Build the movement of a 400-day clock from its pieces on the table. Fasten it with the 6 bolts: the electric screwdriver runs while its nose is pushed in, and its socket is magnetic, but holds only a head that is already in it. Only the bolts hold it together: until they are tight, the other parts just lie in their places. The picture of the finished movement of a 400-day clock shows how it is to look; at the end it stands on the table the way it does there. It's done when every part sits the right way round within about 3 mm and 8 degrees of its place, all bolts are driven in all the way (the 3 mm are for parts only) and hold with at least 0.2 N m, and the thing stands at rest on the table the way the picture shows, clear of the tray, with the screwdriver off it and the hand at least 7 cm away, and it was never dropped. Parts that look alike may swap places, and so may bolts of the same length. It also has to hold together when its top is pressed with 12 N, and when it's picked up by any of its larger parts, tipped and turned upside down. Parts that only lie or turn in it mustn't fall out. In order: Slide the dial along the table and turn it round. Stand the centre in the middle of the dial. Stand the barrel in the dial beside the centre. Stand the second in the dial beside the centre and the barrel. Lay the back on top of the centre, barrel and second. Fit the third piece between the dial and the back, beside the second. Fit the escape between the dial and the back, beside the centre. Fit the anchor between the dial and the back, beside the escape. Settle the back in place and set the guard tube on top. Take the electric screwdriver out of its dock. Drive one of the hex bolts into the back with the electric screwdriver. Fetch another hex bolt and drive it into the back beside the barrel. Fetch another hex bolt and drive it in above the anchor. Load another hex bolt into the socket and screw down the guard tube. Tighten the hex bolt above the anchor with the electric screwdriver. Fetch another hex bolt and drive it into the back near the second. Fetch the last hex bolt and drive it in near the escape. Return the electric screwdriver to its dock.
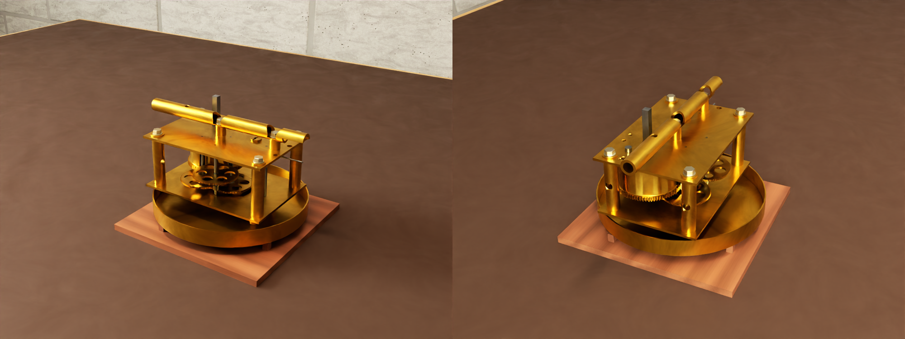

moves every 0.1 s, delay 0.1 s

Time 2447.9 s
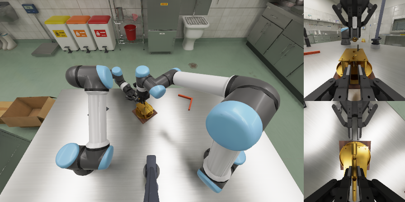C553 R485677379495600505577500564011 L472697397564506423423500436016

L506502493499500499500
L505500494
L503499496
hold
hold
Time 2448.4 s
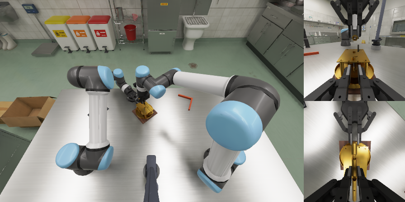C553 R485677379495600505577500564011 L474698394564504423423500436016

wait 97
L501500501
hold
L502500501
L502500501
L502500502
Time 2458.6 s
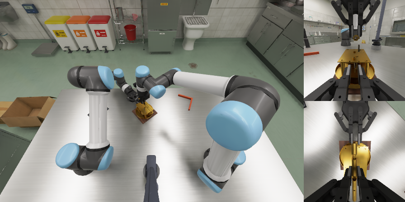C553 R485677379495600505577500564011 L475698394564504423423500436016

L502500502
L502500501
L502500501
L502500502
L503500502500501500500
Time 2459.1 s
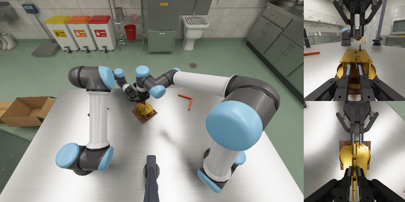C553 R485677379495600505577500564011 L476698395564504423423500436016

hold
L501500501
hold
L500500500
hold
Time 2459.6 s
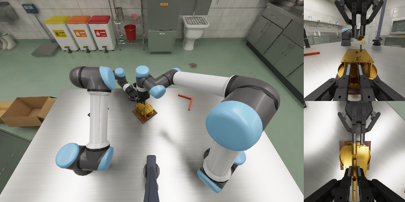C553 R485677379495600505577500564011 L476698395563504423423500437016

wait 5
L499500499
L497500497
L497500497
L497500497
hold
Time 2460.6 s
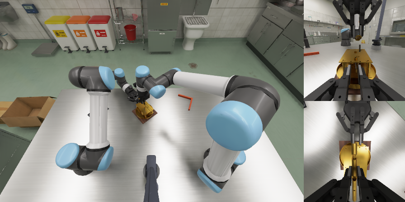C553 R485677379495600505577500564011 L476698395564504423423500436016

hold
hold
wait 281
L499500500
L499500499
L499500499
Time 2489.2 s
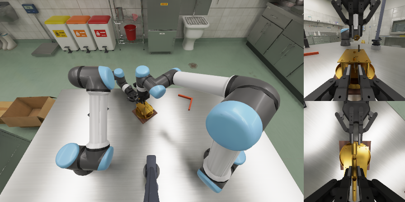C553 R485677379495600505577500564011 L475698394563504423423500436016

hold
L499500500500499501500
L499500500
L499500500500500500500
L499500499
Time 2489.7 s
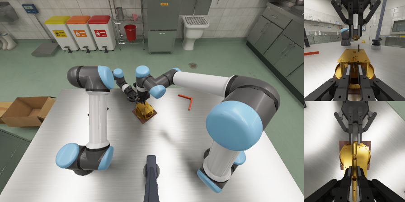C553 R485677379495600505577500564011 L474698394564505423423500436016

L498500499
hold
L499500499
L499500499
hold
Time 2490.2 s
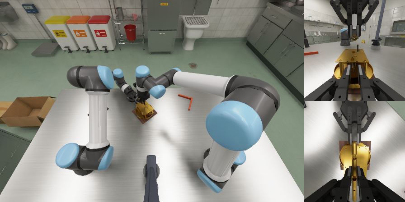C553 R485677379495600505577500564011 L474698393564504423423500436016

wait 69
L500500499
hold
L499500499
L499500499
hold
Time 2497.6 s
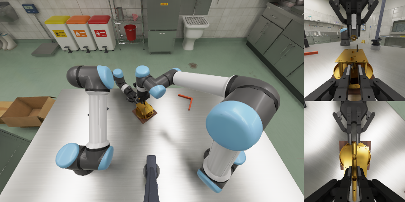C553 R485677379495600505577500564011 L473698393564504423423500436016

hold
hold
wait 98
L501500501
L502500502
L503500503
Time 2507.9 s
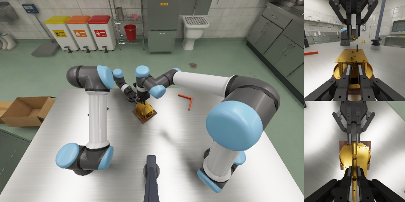C553 R485677379495600505577500564011 L474698393564504423423500436016

hold
L501500501500500499500
hold
hold
hold
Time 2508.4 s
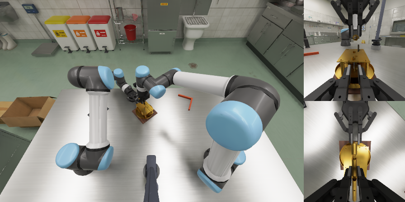C553 R485677379495600505577500564011 L474698394564504423423500436016

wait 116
L499500499
L498500498
L498499498
hold
hold
hold
hold
hold
hold
hold
hold
hold
hold
L499501499
hold
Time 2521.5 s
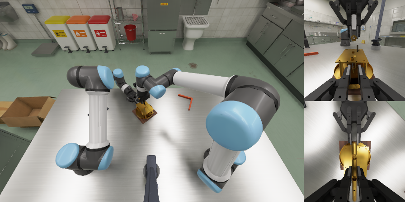C553 R485677379495600505577500564011 L474697393564504423423500436016

hold
hold
L499499500
hold
L499500500
hold
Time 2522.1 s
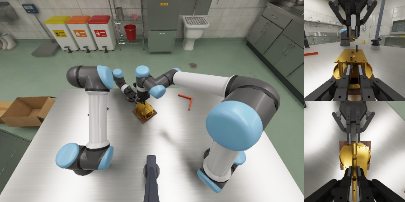C553 R485677379495600505577500564011 L473697393564504423423501436016

L500500499
L500500499
hold
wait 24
L502500501
L503500502
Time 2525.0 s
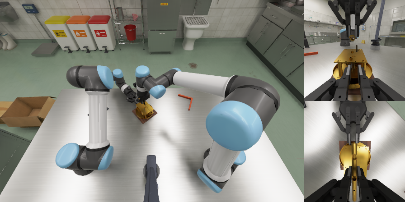C553 R485677379495600505577500564011 L473698393564504423423500436016

L502500503
L501500502
hold
hold
hold
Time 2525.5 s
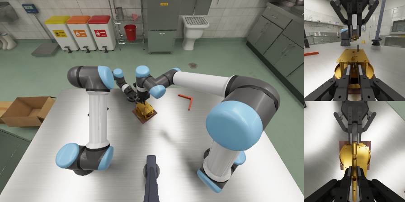C553 R485677379495600505577500564011 L474698394564504423423500436016

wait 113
L501500501
hold
L502500502
L502500502
L502500501
hold
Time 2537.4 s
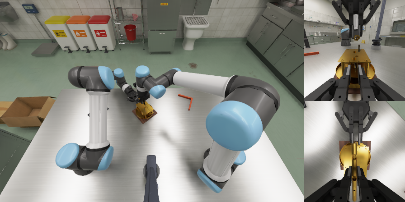C553 R485677379495600505577500564011 L475698394564504423423500436016

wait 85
L499500500
L498500499
L497500497
L497499497
L497499498
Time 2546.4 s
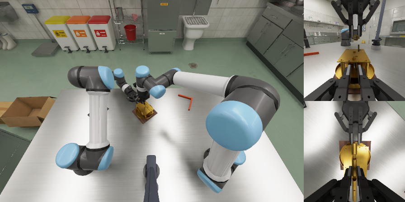C553 R485677379495600505577500564011 L474698394564504423423500436016

L498500498500501501500
hold
L499500500500500500500
hold
hold
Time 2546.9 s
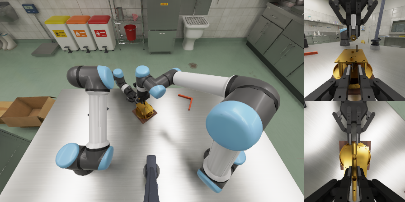C553 R485677379495600505577500564011 L473697393563504423423500437016

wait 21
L500500499
hold
hold
L499500500
hold
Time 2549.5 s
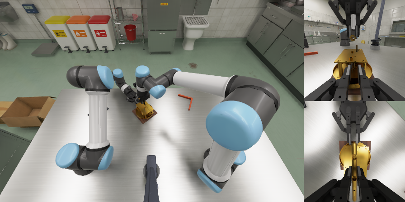C553 R485677379495600505577500564011 L473697393564504423423500436016

L499500500501500501500
hold
hold
L500501499
hold
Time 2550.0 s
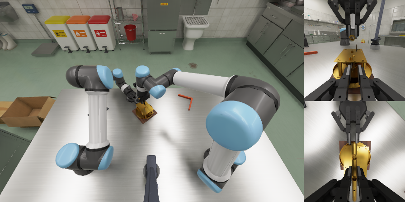C553 R485677379495600505577500564011 L473698393563505423423500436016

hold
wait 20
L501500501
L503500502
L504500502
L503500502499500499500
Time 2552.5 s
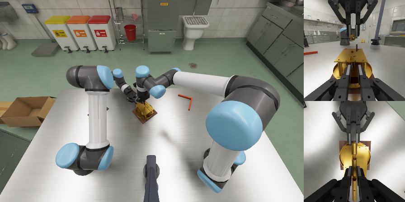C553 R485677379495600505577500564011 L473698393563505423423500436016

L503500502
L503500502
hold
hold
hold
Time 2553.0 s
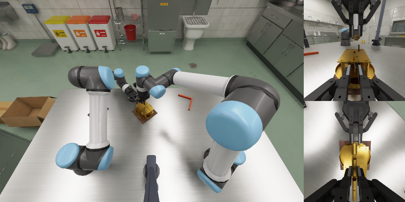C553 R485677379495600505577500564011 L475698394563504423423500436016

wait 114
L501500501
L502500502
hold
hold
hold
hold
hold
hold
hold
hold
hold
hold
hold
hold
hold
hold
hold
hold
hold
hold
hold
hold
hold
hold
hold
hold
hold
L500500501
L501500501
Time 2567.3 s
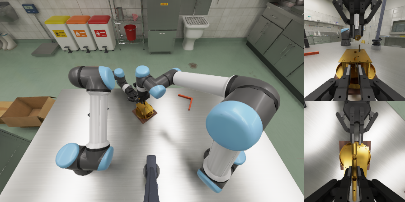C553 R485677379495600505577500564011 L475698395564504423423500436016

L501500501499499500500
hold
L500501501
L501500501500500501500
hold
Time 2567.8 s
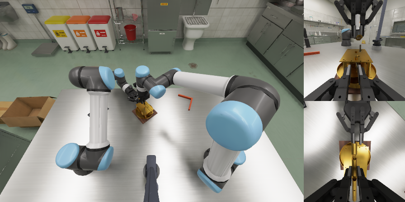C553 R485677379495600505577500564011 L476698395564503423423499436016

L500500500
hold
hold
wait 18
L500500499
L499500498
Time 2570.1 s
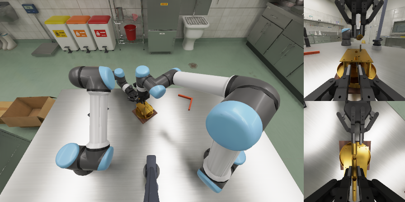C553 R485677379495600505577500564011 L476698395564504423423499436016

L498500498501500499500
L498499499501501499500
L499499499
hold
hold
